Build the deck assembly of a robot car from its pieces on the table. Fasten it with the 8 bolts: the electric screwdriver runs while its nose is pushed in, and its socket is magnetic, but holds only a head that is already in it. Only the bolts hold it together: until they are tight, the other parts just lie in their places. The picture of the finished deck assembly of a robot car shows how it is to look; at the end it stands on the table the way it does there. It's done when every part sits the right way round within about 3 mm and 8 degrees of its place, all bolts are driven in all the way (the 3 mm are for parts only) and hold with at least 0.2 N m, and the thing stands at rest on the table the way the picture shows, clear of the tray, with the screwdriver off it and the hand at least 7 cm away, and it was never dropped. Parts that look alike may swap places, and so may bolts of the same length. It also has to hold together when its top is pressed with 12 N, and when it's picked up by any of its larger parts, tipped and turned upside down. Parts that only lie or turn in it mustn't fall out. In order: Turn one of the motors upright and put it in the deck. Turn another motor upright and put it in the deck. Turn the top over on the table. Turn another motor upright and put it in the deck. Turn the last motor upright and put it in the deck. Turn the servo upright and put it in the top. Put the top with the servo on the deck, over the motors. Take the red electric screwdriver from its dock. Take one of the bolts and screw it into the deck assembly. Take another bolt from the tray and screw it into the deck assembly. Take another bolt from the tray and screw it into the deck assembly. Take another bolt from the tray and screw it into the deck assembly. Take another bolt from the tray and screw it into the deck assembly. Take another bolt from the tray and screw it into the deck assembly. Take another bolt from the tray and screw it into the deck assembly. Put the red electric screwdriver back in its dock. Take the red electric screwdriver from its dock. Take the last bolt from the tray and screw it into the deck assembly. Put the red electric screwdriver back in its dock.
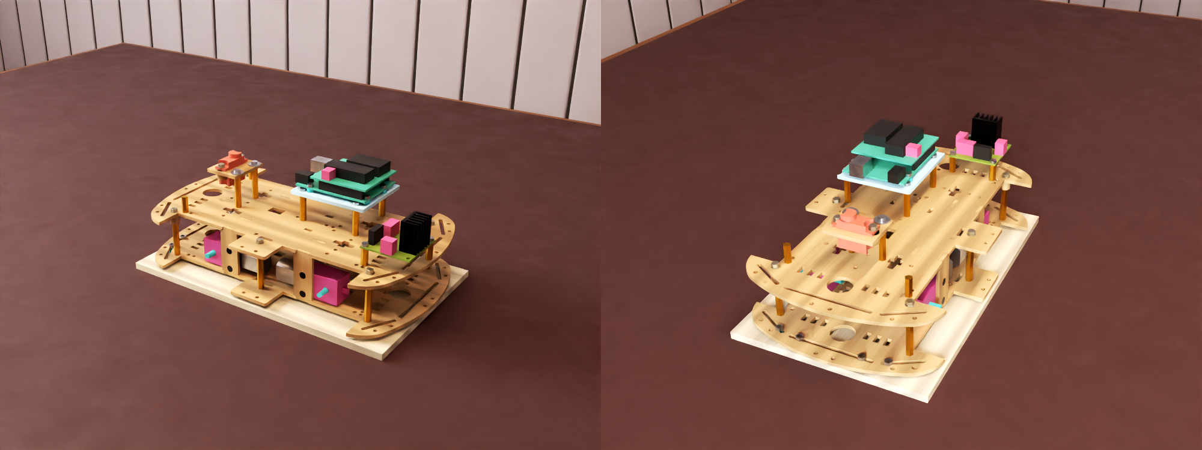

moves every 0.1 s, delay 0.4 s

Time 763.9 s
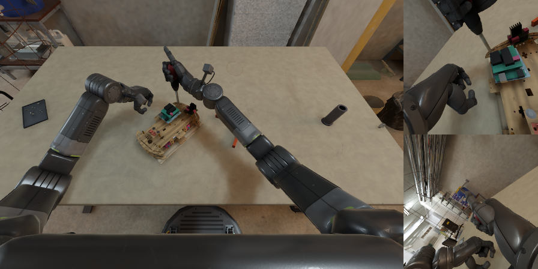C558 R459588374401491491491492599000t566594579i521536575m505530565r489530565l470556580e556608293 L442628364500600499467500406004t517467607i518439608m506457574r490460566l479461559e399604275 E500555

R501507498
R501506499
R501505499499500500500
Rm500501497
R502504499
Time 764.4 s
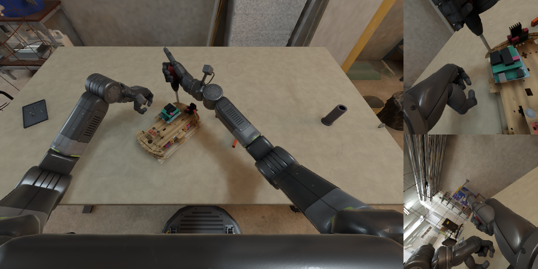C558 R459589374401492490491492599000t566594579i521536575m505530565r489530565l470556580e555609293 L442628364500600500467500406004t517467607i518439608m506457574r490460566l479461559e399604276 E500555

hold
hold
hold
hold
hold
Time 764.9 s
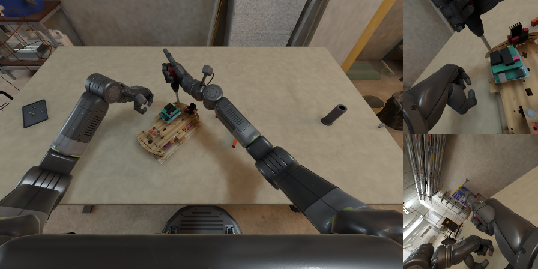C558 R459590374401493490491492599000t566594579i521536575m505530565r489530565l470556580e555609293 L442628364500600499467500406004t517467607i518439608m506457574r490460566l479461559e400604276 E500555

hold
hold
hold
hold
Re477511485
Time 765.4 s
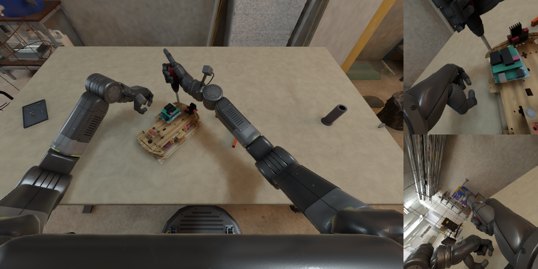C558 R459590374401493490491492599000t566594579i521536575m505530565r489530565l470556580e555609293 L442628364500600499467500406004t517467607i518439608m506457574r490460566l479461559e400604276 E500555

R501502499
R501499499e492505494 L501499499
R502492499e509497505
R503485500e513492510
R501481499
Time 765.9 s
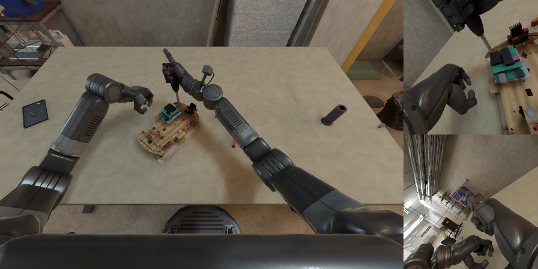C558 R459590374401493490491492599000t566594579i521536575m505530565r489530565l470556580e553610292 L442628364500600500467500406004t517467607i518439608m506457574r490460566l479461559e399604276 E500555

R500486498
hold
R501497499
hold
hold
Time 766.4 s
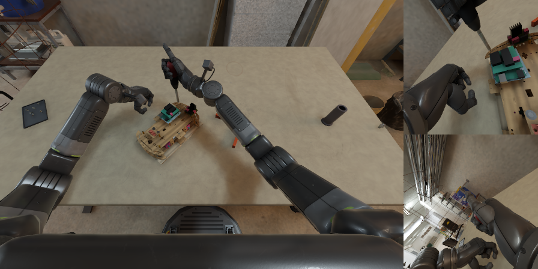C558 R459585374401492490491493599000t566594579i521536575m505530565r489530565l470556580e555609293 L442628364500600499467500406004t517467607i518439608m506457574r490460566l479461559e400604275 E500555

hold
hold
hold
hold
hold
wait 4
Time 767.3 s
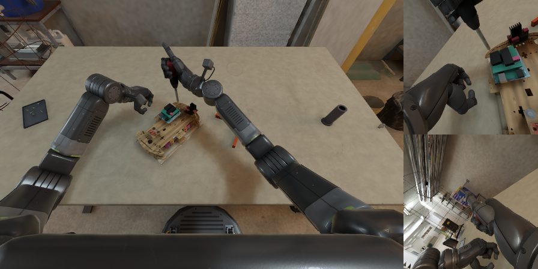C558 R459584374401491490491493599000t566594579i521536575m505530565r489530565l470556580e555608293 L442628364500600499467500406004t517467607i518439608m506457574r490460566l479461559e400604276 E500555

hold
hold
hold
hold
hold
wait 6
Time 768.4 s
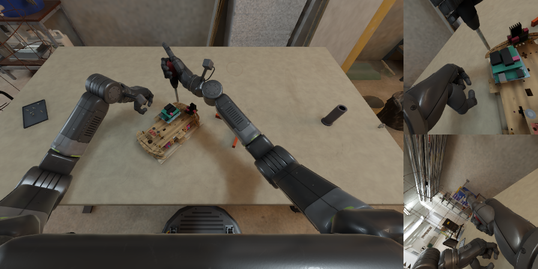C558 R459584374401491490491493599000t566594579i521536575m505530565r489530565l470556580e555608293 L442628364500600499467500406004t517467607i518439608m506457574r490460566l479461559e400604276 E500555

hold
hold
hold
hold
hold
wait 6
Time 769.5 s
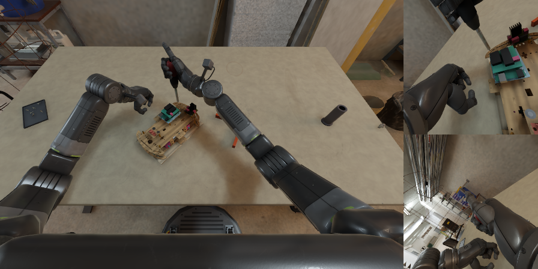C558 R459584374401491490491493599000t566594579i521536575m505530565r489530565l470556580e555608293 L442628364500600499467500406004t517467607i518439608m506457574r490460566l479461559e400604276 E500555

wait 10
L501498499
R502489498 L503489497
R504478496e518488512 L506476494
R509466491 L512466488500499500500
R514461485 L519464481500498500500
R522465478 L526472473500496500500
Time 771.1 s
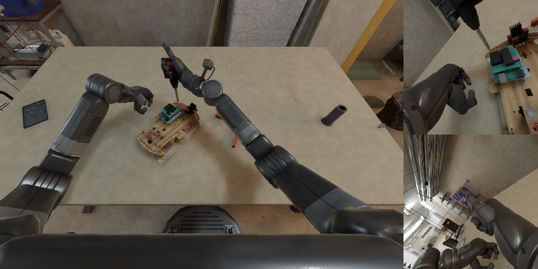C558 R459584374401491490491493599000t566594579i521536575m505530565r489530565l470556580e555608293 L442628364500600499467500406004t517467607i518439608m506457574r490460566l479461559e400604276 E500555

R528475472 L531483468500494501500
R532487467 L534492464500492501500
R533494465 L535495463500492500500
R527509472 L535498463499492500500
R517524483500499501500 L535500464499492500500
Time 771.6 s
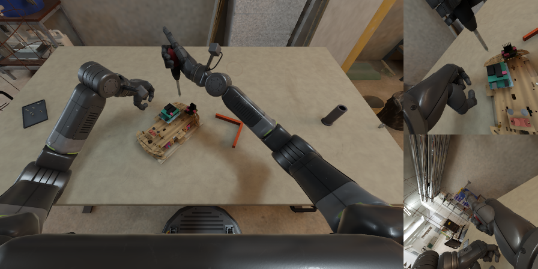C558 R464570369401492490491492599000t566594579i521536575m505530565r489530565l470556580e568602298 L449614356501600500470500405004t517467607i518439608m506457574r490460566l479461559e400602278 E500555

R508533492 L534504465499492500500
R503533497 L533510465500492500500
R501526499e512495499 L526522471500491500500
R500521499e504501497 L519533479500491500500
R500513499500500499500 L510534488499493500500
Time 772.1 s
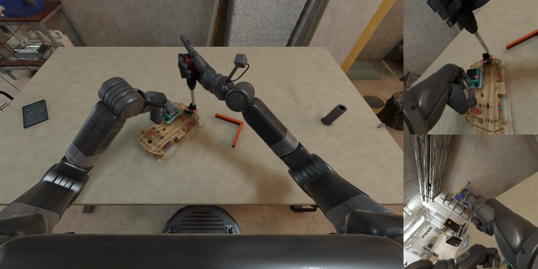C558 R478571356401491490491492599000t566594579i521536575m505530565r489530565l470556580e580610287 L466612339500600500484500401004t517467607i518439608m506457574r490460566l479461559e408608279 E500555

L504528494500495500500
L500517498500497500500
hold
hold
hold
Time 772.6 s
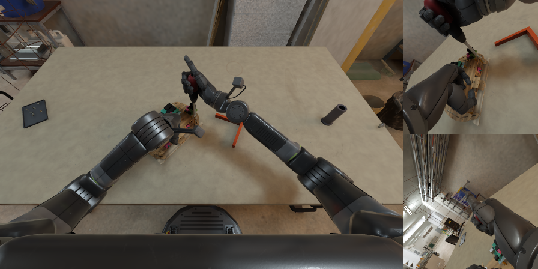C558 R478584355401491490491493599000t566594579i521536575m505530565r489530565l470556580e585609285 L478624326501600500498500400004t517467607i518439608m506457574r490460566l479461559e417617272 E500555

hold
hold
hold
hold
hold
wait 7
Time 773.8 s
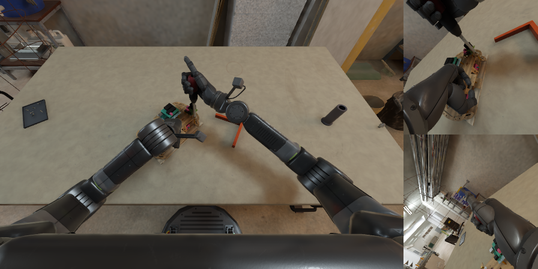C558 R478584355401491490491493599000t566594579i521536575m505530565r489530565l470556580e585609285 L478629326501600500501500400004t517467607i518439608m506457574r490460566l479461559e416618270 E500555

hold
hold
hold
hold
hold
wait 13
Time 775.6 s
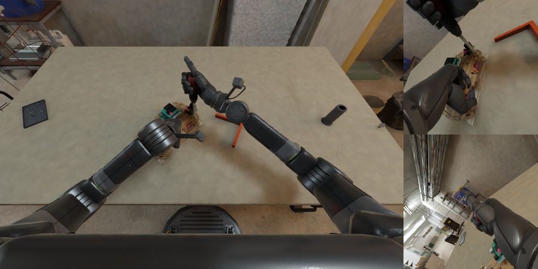C558 R478584355401491490491493599000t566594579i521536575m505530565r489530565l470556580e585609285 L478629326501600500501500400004t517467607i518439608m506457574r490460566l479461559e416618270 E500555

hold
hold
hold
hold
hold
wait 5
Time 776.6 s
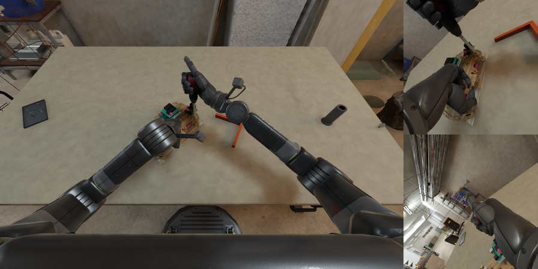C558 R478584355401491490491493599000t566594579i521536575m505530565r489530565l470556580e585609285 L478629326501600500501500400004t517467607i518439608m506457574r490460566l479461559e416618270 E500555

R501500500
R501501500
R500502501
R499502501
R500502501
R501501501
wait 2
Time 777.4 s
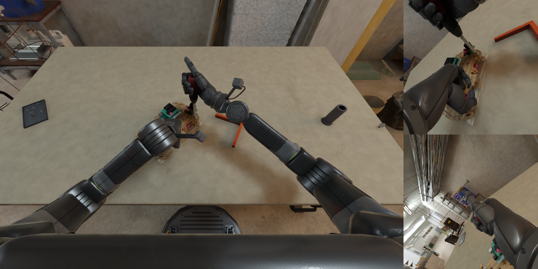C558 R478585355401491490491493599000t566594579i521536575m505530565r489530565l470556580e585610285 L478629326501600500501500400004t517467607i518439608m506457574r490460566l479461559e416618270 E500555

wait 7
R500500500
R499501499
R499501499
R500501499
hold
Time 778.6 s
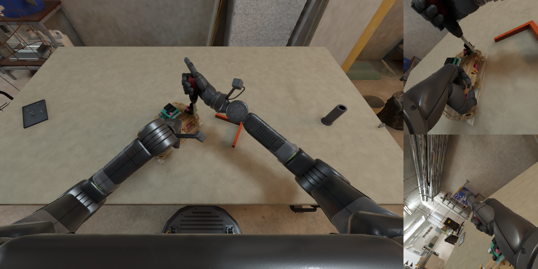C558 R478586356401491490491493599000t566594579i521536575m505530565r489530565l470556580e584610284 L478629326501600500501500400004t517467607i518439608m506457574r490460566l479461559e416618270 E500555

R500501500
hold
R500500501
hold
R500500500
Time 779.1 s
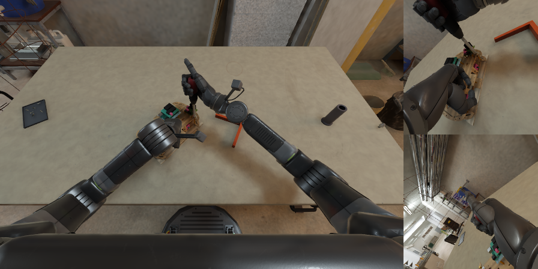C558 R478587356401491490491493599000t566594579i521536575m505530565r489530565l470556580e583611283 L478629326501600500501500400004t517467607i518439608m506457574r490460566l479461559e417618270 E500555

hold
R500499498
R500499497
R501499497
R501500498
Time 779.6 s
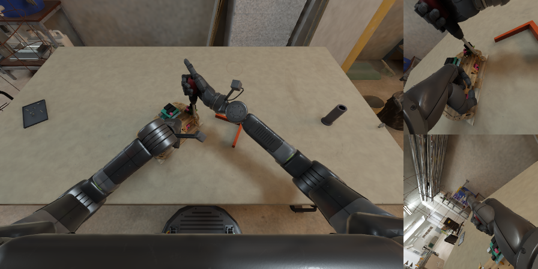C558 R478587356401491490491493599000t566594579i521536575m505530565r489530565l470556580e582612283 L478629326501600500501500400004t517467607i518439608m506457574r490460566l479461559e416618270 E500555

R502500499
hold
R501500501
hold
R500500502
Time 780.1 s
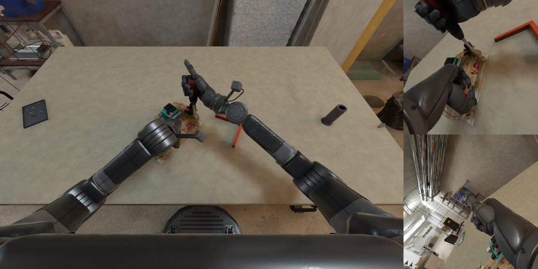C558 R478587355401491490491493599000t566594579i521536575m505530565r489530565l470556580e582612283 L478629326501600500501500400004t517467607i518439608m506457574r490460566l479461559e416618270 E500555

R500500501
R500500499
hold
hold
R500499499
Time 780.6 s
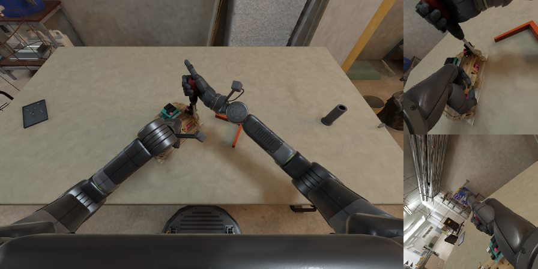C558 R478588356401491490491493599000t566594579i521536575m505530565r489530565l470556580e582612282 L478629326501600500501500400004t517467607i518439608m506457574r490460566l479461559e417618270 E500555

hold
R501498499
hold
hold
R500498500
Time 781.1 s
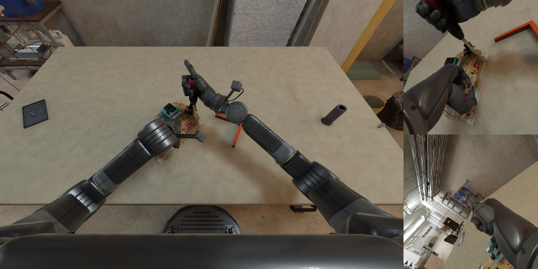C558 R478588356401491490491493599000t566594579i521536575m505530565r489530565l470556580e582612283 L478629326501600500501500400004t517467607i518439608m506457574r490460566l479461559e416618270 E500555

hold
Re469523480
hold
hold
hold
hold
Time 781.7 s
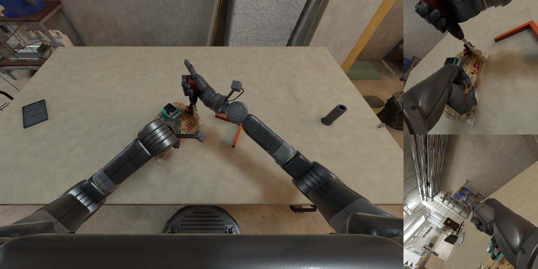C558 R478587356401491490491493599000t566594579i521536575m505530565r489530565l470556580e582612283 L478629326501600500501500400004t517467607i518439608m506457574r490460566l479461559e416618270 E500555

hold
hold
hold
hold
hold
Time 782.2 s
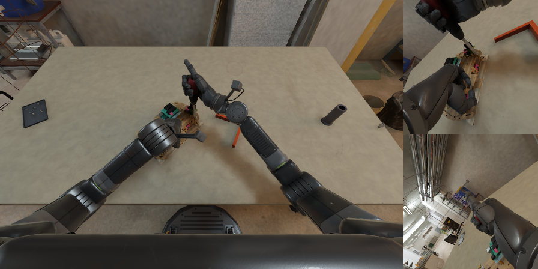C558 R478588356401491490491493599000t566594579i521536575m505530565r489530565l470556580e574618277 L478629326501600500501500400004t517467607i518439608m506457574r490460566l479461559e417618270 E500555

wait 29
R500500499
R500504499
R500506499
R500508499
R500507500
R500505500
R500503500
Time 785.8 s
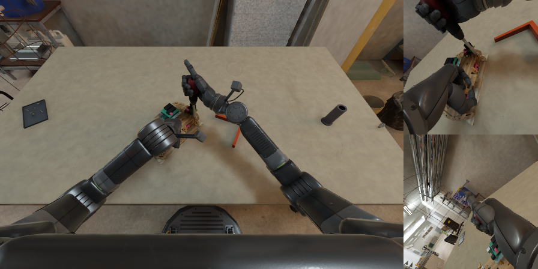C558 R478588356401491490491492599000t566594579i521536575m505530565r489530565l470556580e574618277 L478629326501600500501500400004t517467607i518439608m506457574r490460566l479461559e417618270 E500555

hold
R500504500
hold
hold
hold
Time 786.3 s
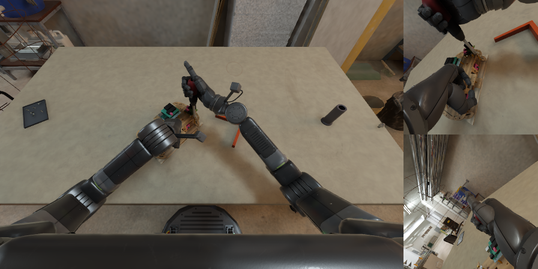C558 R478589356401492490491492599000t566594579i521536575m505530565r489530565l470556580e574618277 L478629326501600500501500400004t517467607i518439608m506457574r490460566l479461559e417618270 E500555

hold
hold
hold
hold
hold
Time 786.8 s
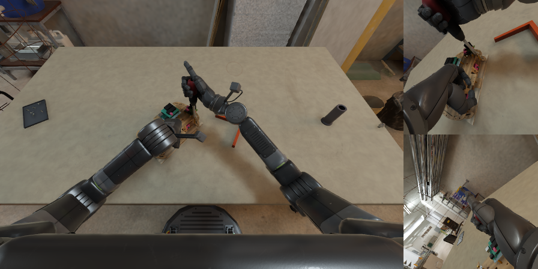C558 R478589356401492490491492599000t566594579i521536575m505530565r489530565l470556580e574618278 L478629326501600500501500400004t517467607i518439608m506457574r490460566l479461559e417618270 E500555

hold
hold
hold
hold
hold
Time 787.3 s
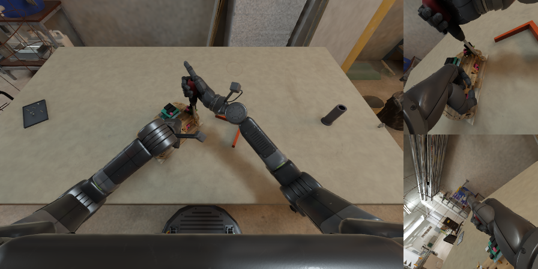C558 R478589356401492490491492599000t566594579i521536575m505530565r489530565l470556580e574618277 L478629326501600500501500400004t517467607i518439608m506457574r490460566l479461559e417618270 E500555

R500504500
hold
hold
hold
hold
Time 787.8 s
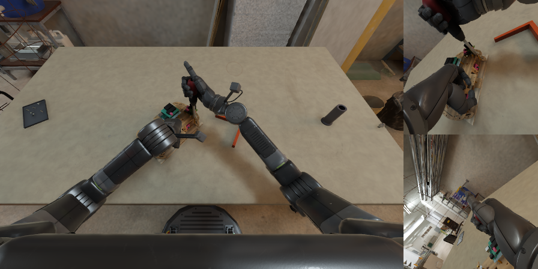C558 R478589356401492490491492599000t566594579i521536575m505530565r489530565l470556580e574618277 L478629326501600500501500400004t517467607i518439608m506457574r490460566l479461559e417618270 E500555

R501504499
hold
hold
R500503500
hold
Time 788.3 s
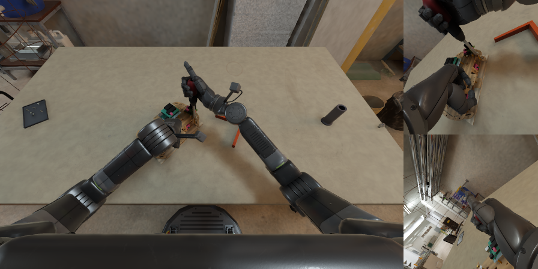C558 R478589356401492490491492599000t566594579i521536575m505530565r489530565l470556580e574618277 L478629326501600500501500400004t517467607i518439608m506457574r490460566l479461559e417618270 E500555

hold
hold
hold
hold
hold
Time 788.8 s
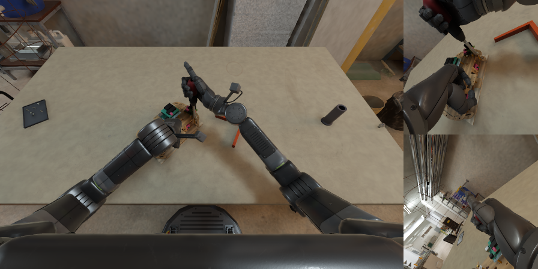C558 R478589356401492490491492599000t566594579i521536575m505530565r489530565l470556580e574619277 L478629326501600500501500400004t517467607i518439608m506457574r490460566l479461559e417618270 E500555

Ri500500498m500501497r499501497e474513484
R501504500
hold
Rr500501497
Ri501500498m500501497
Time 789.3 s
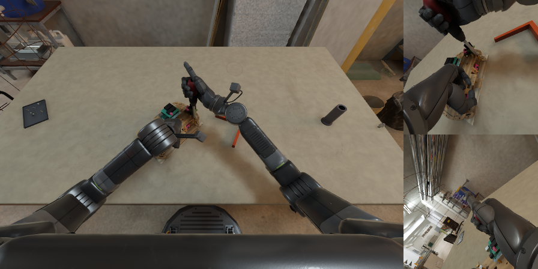C558 R478589356401492490490492599000t566594579i521536574m505530565r489530565l470556580e574619277 L478629326501600500501500400004t517467607i518439608m506457574r490460566l479461559e416618270 E500555

hold
hold
R500505500
hold
hold
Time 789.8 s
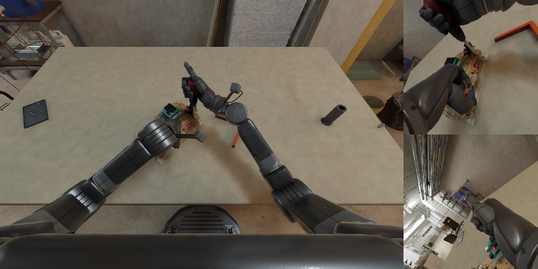C558 R478590356401492490490492599000t567594579i521535574m505529564r489529565l470556580e567622274 L478629326501600500501500400004t517467607i518439608m506457574r490460566l479461559e417618270 E500555

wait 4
R501498500
R502482500e513492511
R503469501
R503466500
R502479499
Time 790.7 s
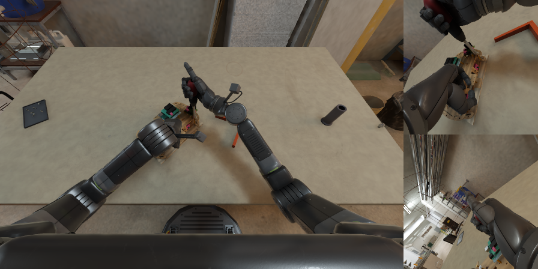C558 R478590356401492490491492599000t567594579i522535574m505529564r489529565l470556580e567622274 L478629326501600500501500400004t517467607i518439608m506457574r490460566l479461559e417618270 E500555

R501490499
hold
R500499499
hold
hold
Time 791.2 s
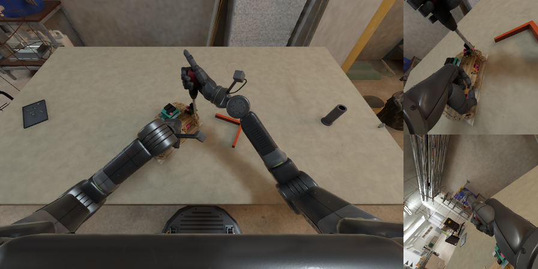C558 R478579356401491490491493599000t567594579i522535574m505529564r489529564l470556580e571618278 L478629326501600500501500400004t517467607i518439608m506457574r490460566l479461559e416618270 E500555

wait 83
R501498499
R510494499 L500492499
R523488498 L501482500
R537482497 L501473500
R547479496e537491496 L500468499
R551478495 L500471498
